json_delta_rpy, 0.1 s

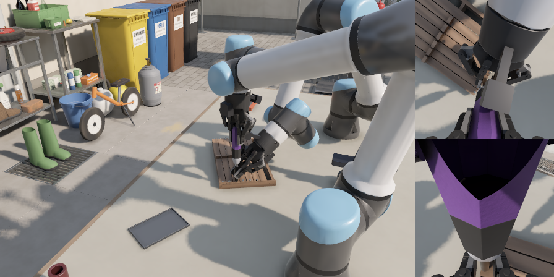R 349 124 828, 54 54 -64, 71 -71 0, 18. L 357 133 957, 0 0 -100, -89 46 0, 27. Camera 72 1046 1454, 34 -82 -47, -93 -38 -2

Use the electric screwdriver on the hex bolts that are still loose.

{"left": {"grip": 0.20}}
